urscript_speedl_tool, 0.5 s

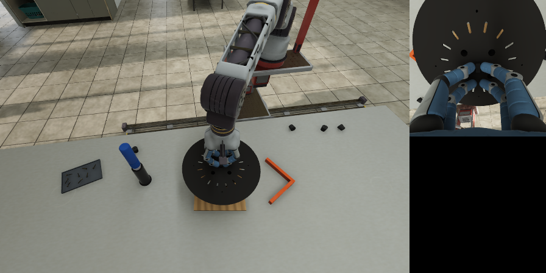R 37 497 305, 2 100 2, -100 2 1, 8, tips 18 -12 146, 18 13 146, -18 11 146, -18 -10 146. Base. Camera 672, -2 78 62, 100 3 0

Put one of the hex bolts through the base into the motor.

speedl(in_tool([0.000, -0.001, -0.019, 0.00, 0.00, 0.00]), a=5)
rq_move(209)
set_thumb([0.000, -0.014, 0.000])
set_index([0.000, 0.011, 0.001])
set_middle([0.000, 0.014, 0.000])
set_ring([0.000, -0.015, 0.000])
set_base([0.000, 0.000, 0.000])
